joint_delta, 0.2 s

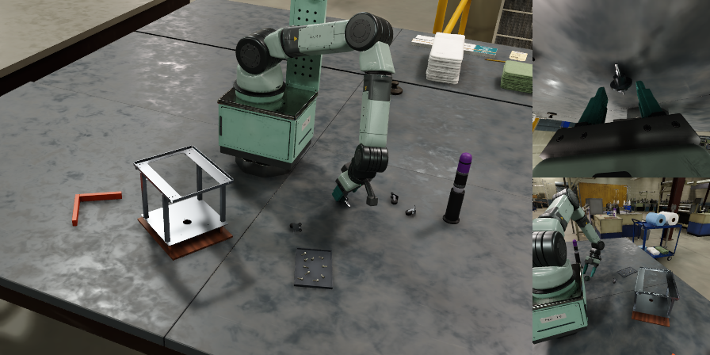R joints -80 64 -25 101 41 61 150, 129 309 50, -44 -36 -82, 81 -56 -19, 52. Camera 1627 648 1026, -79 -31 -53, -39 92 4

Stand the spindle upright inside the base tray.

R499504502501500495496500
